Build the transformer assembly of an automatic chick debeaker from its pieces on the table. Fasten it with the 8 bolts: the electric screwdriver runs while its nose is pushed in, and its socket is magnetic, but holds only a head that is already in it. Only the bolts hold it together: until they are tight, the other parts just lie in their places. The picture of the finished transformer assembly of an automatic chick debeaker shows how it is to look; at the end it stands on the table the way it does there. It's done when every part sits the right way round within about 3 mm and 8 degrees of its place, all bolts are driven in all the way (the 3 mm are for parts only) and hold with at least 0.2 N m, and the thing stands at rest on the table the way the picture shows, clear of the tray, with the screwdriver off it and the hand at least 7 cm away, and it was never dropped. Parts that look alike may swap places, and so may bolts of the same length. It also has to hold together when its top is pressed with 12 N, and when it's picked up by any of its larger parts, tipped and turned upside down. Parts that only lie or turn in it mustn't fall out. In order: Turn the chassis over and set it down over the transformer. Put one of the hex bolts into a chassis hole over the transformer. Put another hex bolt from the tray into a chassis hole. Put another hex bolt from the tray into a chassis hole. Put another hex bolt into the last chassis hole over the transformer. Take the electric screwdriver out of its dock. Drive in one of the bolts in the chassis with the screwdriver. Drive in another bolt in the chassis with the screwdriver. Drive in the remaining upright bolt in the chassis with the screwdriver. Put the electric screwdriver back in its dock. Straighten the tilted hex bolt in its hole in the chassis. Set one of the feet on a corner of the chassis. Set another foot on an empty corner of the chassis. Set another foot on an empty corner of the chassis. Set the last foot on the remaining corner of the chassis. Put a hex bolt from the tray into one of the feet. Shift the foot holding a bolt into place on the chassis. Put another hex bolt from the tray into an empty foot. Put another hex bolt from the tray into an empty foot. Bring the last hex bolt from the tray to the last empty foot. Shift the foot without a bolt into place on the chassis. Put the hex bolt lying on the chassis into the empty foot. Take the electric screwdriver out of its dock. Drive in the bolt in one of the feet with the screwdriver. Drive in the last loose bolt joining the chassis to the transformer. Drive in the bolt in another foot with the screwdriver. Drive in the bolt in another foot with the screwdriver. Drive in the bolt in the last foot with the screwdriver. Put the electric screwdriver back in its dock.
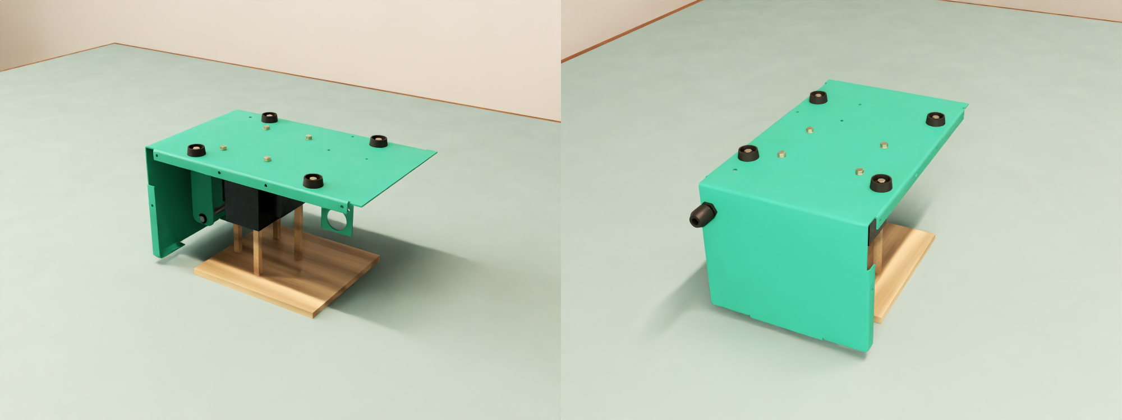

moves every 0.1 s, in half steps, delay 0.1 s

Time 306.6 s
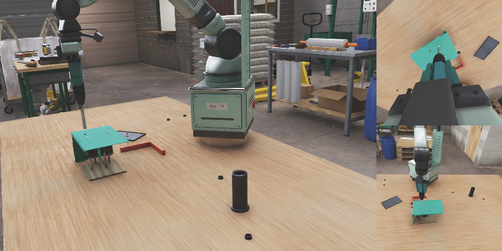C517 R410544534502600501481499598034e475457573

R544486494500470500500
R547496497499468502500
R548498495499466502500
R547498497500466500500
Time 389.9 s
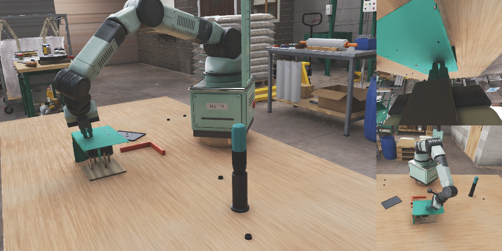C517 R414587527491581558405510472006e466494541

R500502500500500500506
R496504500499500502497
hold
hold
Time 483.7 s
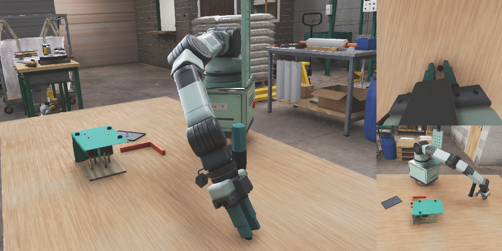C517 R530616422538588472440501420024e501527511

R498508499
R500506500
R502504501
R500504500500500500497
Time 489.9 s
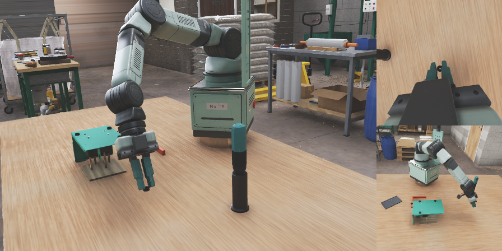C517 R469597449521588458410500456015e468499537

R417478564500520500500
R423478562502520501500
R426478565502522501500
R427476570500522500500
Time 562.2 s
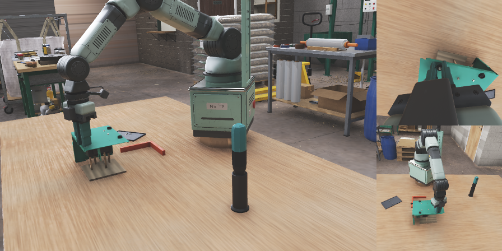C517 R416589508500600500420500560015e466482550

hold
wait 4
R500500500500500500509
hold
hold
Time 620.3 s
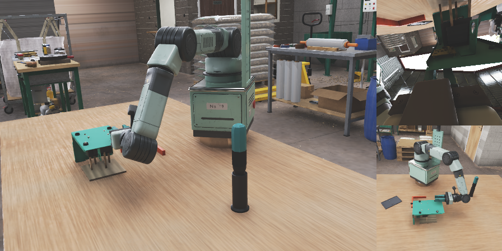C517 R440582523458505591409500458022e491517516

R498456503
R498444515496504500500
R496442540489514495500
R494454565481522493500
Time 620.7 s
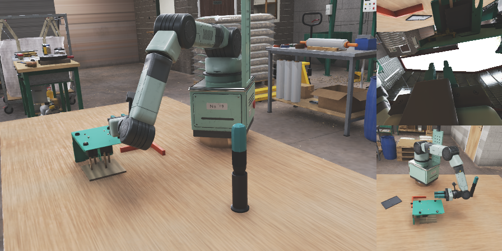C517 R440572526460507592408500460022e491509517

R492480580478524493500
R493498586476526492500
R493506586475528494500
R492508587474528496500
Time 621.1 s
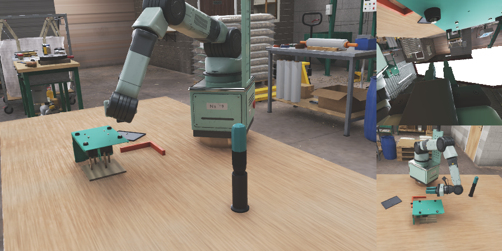C517 R439568543479524595402500478022e484492527

R492508587474528496500
R492506585473528497500
R491504582474528500500
R491504582474526500500
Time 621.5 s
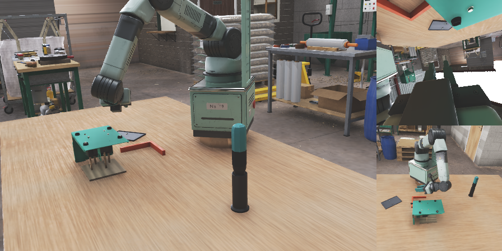C517 R437570562499543590400500499022e475481540

R493508583474528500500
R491510582475528503500
R490510579475526506500
R488512582475526506500
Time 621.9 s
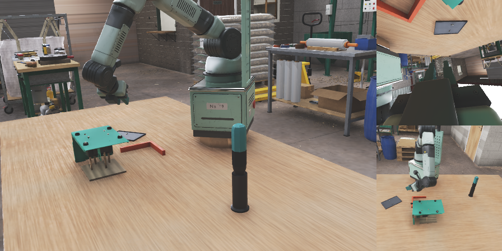C517 R435572580516559579402500519022e469473556

R488518582475526506500
R489526581476528508500
R488536580475528510500
R487544577476526511500
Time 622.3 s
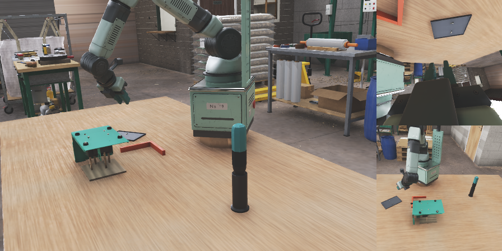C517 R432577598526574562408500539022e465468572

R487554577479526511500
R488564575481524512500
R489570571480522513500
R487576562483520513500
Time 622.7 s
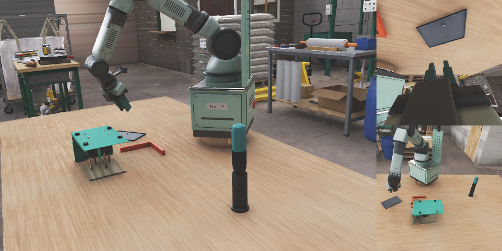C517 R430590614530585544417500556022e458471587

R488584549486518510500
R494584536490512508500
R497570519495506504500
R498552506499502502500
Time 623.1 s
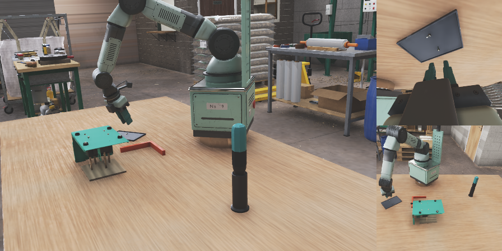C517 R428607624529590532424501566022e451482599

R499540502
R499524502
R500510500
hold
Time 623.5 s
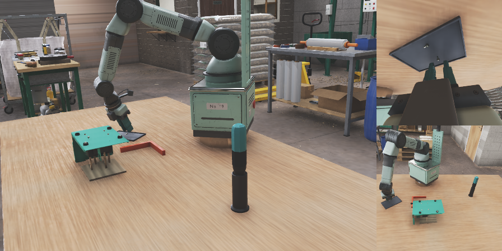C517 R428615625529590532425501566022e448489600

hold
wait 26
R500502500500500500496
R500504500
R500506500
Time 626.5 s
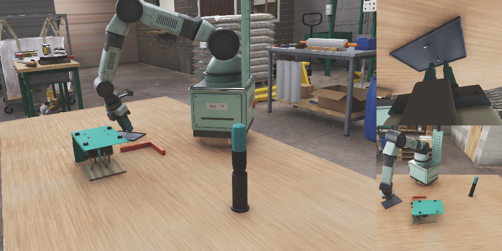C517 R428615625528590532425501566022e448489600

R500508500500500500496
R500510500
R500510500
R500506500500500500496
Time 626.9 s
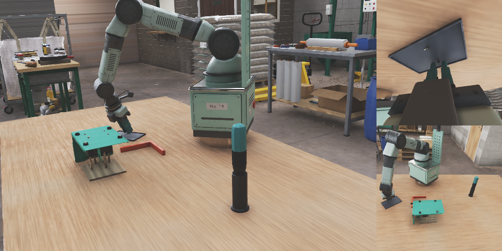C517 R428617625529590532425501566014e447491600

hold
R500500500500500500497
hold
R500500500500500500497
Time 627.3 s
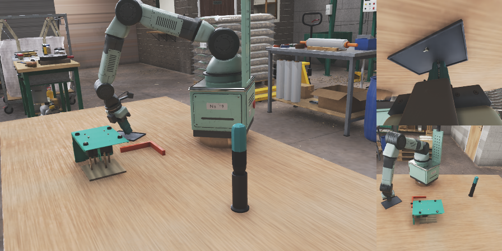C517 R428617625529590532425501566006e447491600

hold
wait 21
R500498500
R500492500
R497488498
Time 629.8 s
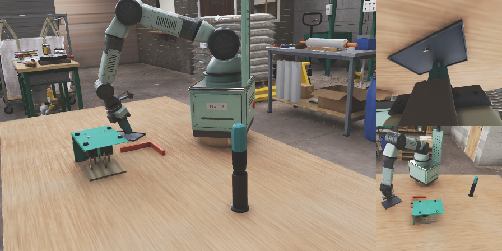C517 R428617625529590532425501566006e447490600

R491494492
R489502488
R493508493
R497510498
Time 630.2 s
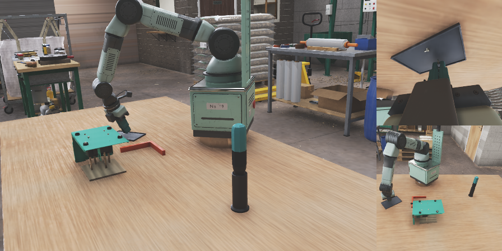C517 R426616623529590532425501566006e447490599

R500506500
hold
hold
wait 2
R500500500500500500516
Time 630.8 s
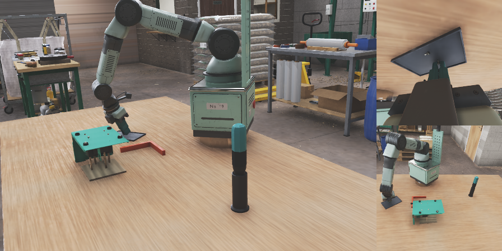C517 R426617623529590532425501566006e446492599

hold
hold
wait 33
R500498500
R500492500
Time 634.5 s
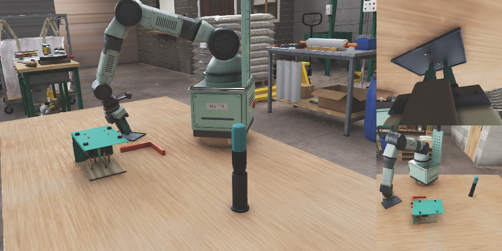C517 R426617623529590532425501566022e446492599

R500484500499500502500
R500480500492500505500
R503482499487500509500
R503484502482500514500
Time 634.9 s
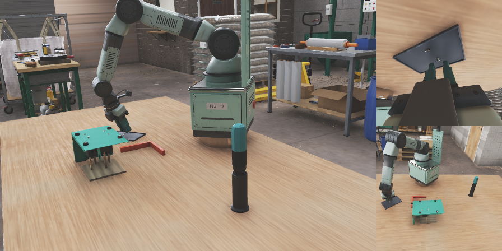C517 R426614623526592528425501566022e449486602

R502488504479498518500
R502500504483498515500
R501512503491500511500
R499518502
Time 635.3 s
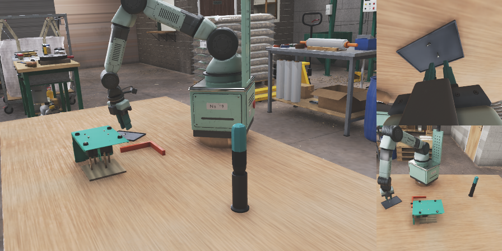C517 R426612623516597517424501565022e452481609

R499518502
R500510500
hold
hold
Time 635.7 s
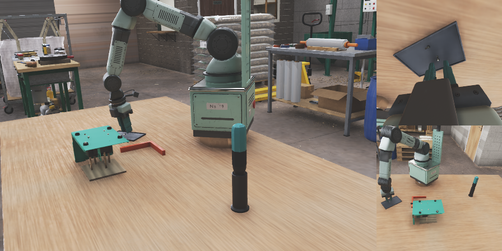C517 R426615624514598516424500565022e451483610

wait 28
R500502500500500500496
R500504500
R500506500
R500510500500500500496
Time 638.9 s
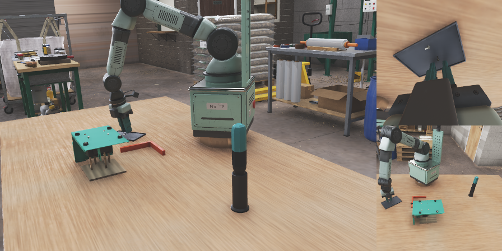C517 R426616624514598516424500565018e451484610

R500510500
R500508500
R500506500500500500496
hold
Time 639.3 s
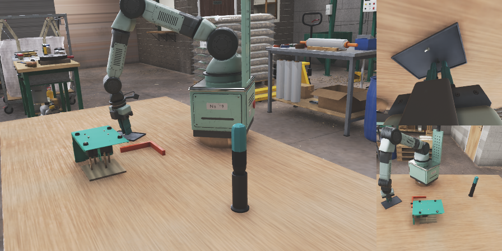C517 R426618624514598516424500565010e450486610

R500502500500500500497
hold
R500502500500500500497
hold
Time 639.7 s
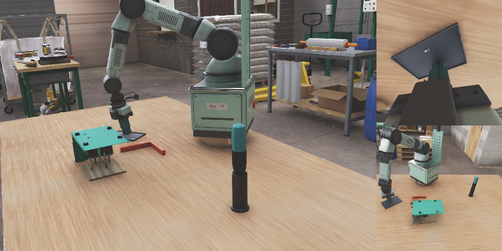C517 R426618624514598516424500565005e450486610

hold
R501502498500500500506
hold
hold
hold
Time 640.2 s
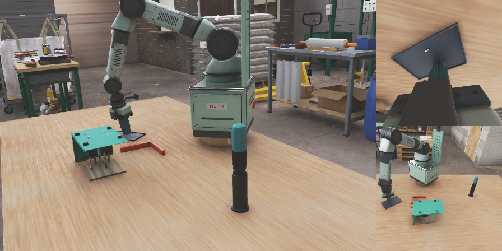C517 R426618624514598516424500565005e450486610

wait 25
R500496500
R500486500
R501472498501502498500
R502458494502506497500
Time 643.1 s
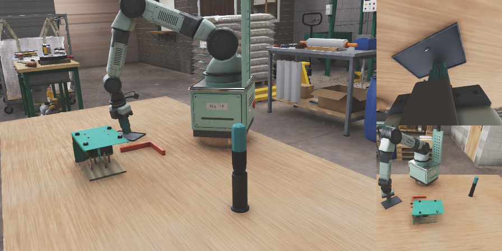C517 R426616624514598516424500565005e451483610

R502452485506512494500
R503462473511522490500
R502474466514528485500
R504482464513530482500
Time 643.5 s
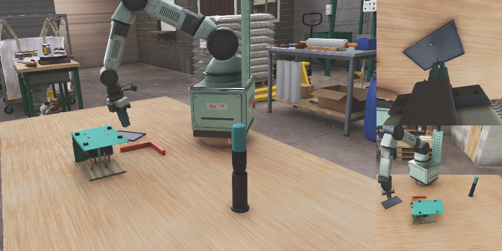C517 R427607619522596520433500574005e452479603

R505486463512530481500
R506490464511530483500
R505490463511530483500
R506488461509530482500
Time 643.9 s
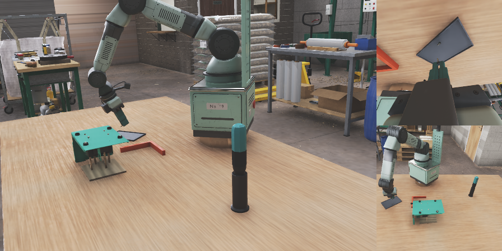C517 R428604612537591521449500586005e450482598

R504488460507530481500
R504488460506530480500
R505486458506530480500
R505486458506530480500
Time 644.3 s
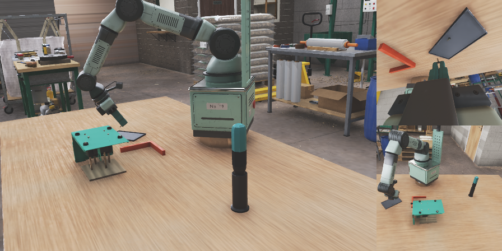C517 R429601604554583517470500595005e448489594

R505486458504530479500
R503484457501530479500
R503482457499532478500
R503482457499532478500
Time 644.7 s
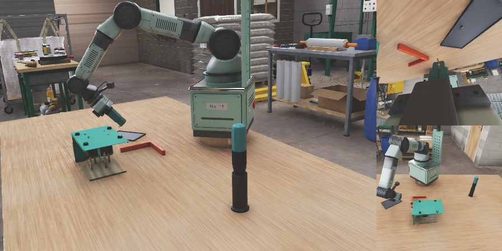C517 R429597593570572503495500600005e445497594

R503482457499530478500
R502480456497530479500
R500478455497532479500
R502480456496530481500
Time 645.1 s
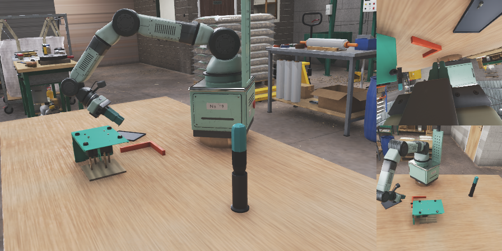C517 R430594584578561487516500599005e443502595

R502478456493530481500
R500478455491530480500
R497478456491530480500
R497476456491530480500
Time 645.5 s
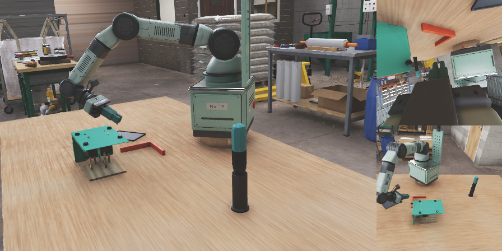C517 R430589575581548467538500593005e442505598

R497476456490530482500
R497474456487530483500
R497474456486532484500
R496474455486532484500
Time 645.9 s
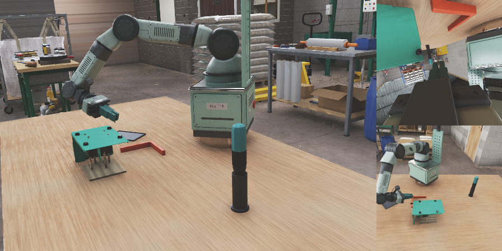C517 R429583565577533445558500581005e442507601

R494472456486532484500
R493474458485530486500
R493478458484530488500
R493486458484530488500
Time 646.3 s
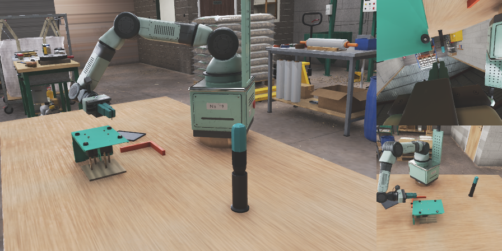C517 R428577555564518426576500565005e443505606

R492502464486526489500
R495522478490516494500
R499532490495508497500
R499528497
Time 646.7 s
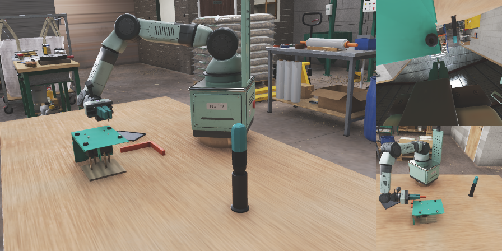C517 R427578548551505414586500551005e443508609

R500520500
hold
hold
hold
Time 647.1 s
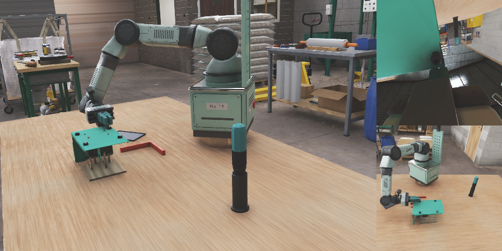C517 R427582547550505414587499550005e442512609

hold
Re504508531
hold
hold
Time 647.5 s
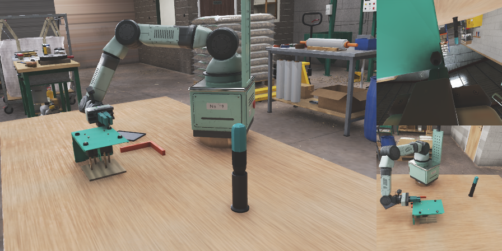C517 R427582547550505413587499550005e442513613

hold
R500500500
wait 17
R500502500499500502500
R500504500496500502500
R500506500
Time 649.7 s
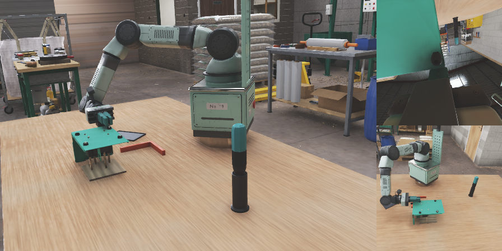C517 R427583547550504414587501550005e442514613

hold
R500504500
R500506500
R500506500
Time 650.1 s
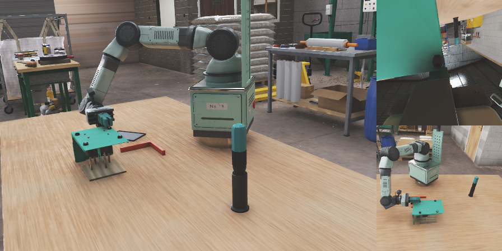C517 R427584547550504413587501550005e442515613

R500506500
hold
R500502500
hold
hold
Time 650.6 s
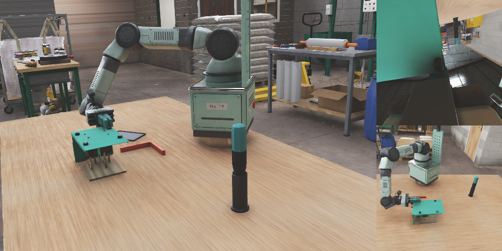C517 R427584547550503414587501550005e442516613

Re501502510
hold
hold
hold
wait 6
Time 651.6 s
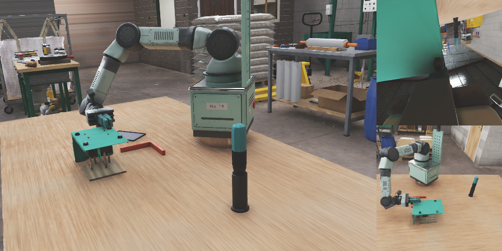C517 R427584547550503414586501550005e442516614

hold
hold
hold
hold
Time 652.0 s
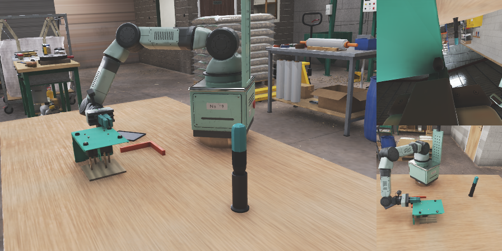C517 R427584547550503414586501550005e442516614

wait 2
R500502500500500500509
hold
R500500500
R500500500500500500509
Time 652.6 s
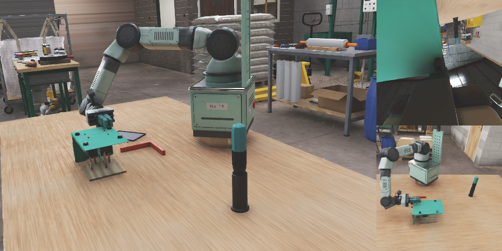C517 R427584547550503414586501550006e442516614

R500500500500500500515
R500500500500500500504
R500500500500500500497
hold
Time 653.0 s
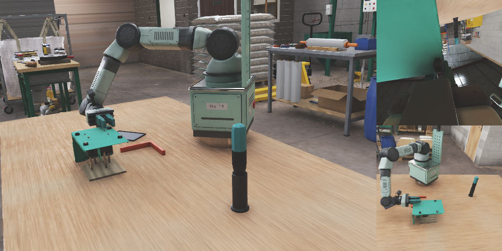C517 R427584547550503414586501550021e442516614

hold
R500500500500500500497
hold
hold
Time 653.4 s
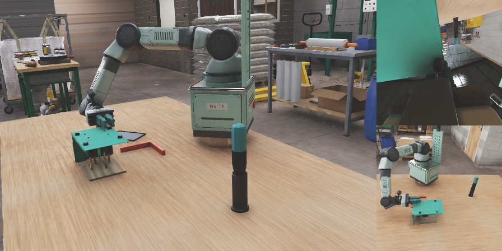C517 R427584547550503414586501550014e442516614

R500500500500500500497
hold
R500500500500500500497
R500496500
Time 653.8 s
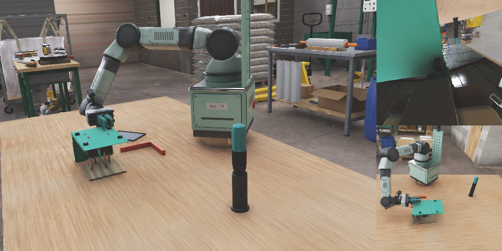C517 R427584547550503414586501550006e442516614

R500494500500500500516
R500494500
hold
hold
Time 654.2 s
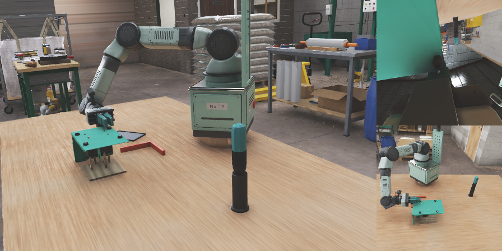C517 R427583547550503414586501550022e442515614

hold
hold
hold
hold
